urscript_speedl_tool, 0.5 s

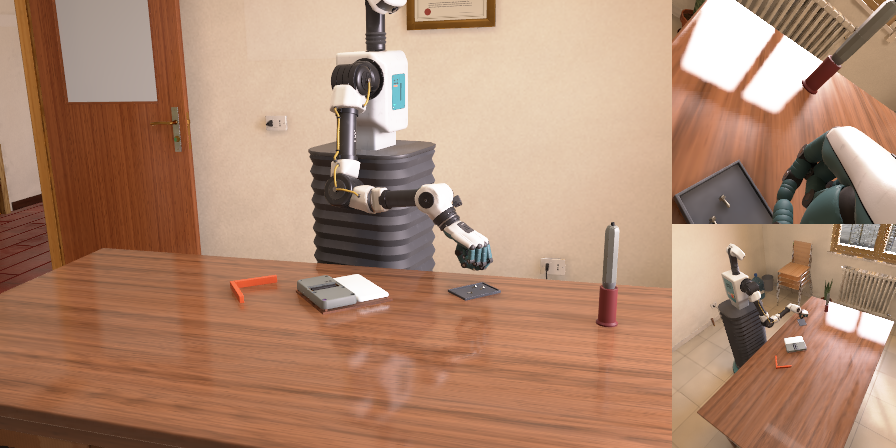R 340 593 1753, 7 100 -5, 80 -9 -60, 0, tips 18 38 106, 20 51 108, 6 44 66, -10 42 58, -21 41 53. Base. Camera 653, -1 25 97, 100 4 0

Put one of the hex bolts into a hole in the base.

speedl(in_tool([-0.079, -0.073, -0.013, 0.02, -0.05, 0.66]), a=5)
rq_move(255)
set_thumb([0.000, 0.000, 0.000])
set_index([0.000, 0.000, 0.000])
set_middle([0.000, 0.000, 0.000])
set_ring([0.000, 0.000, 0.000])
set_little([0.000, 0.000, 0.000])
set_base([0.000, 0.000, 0.000])
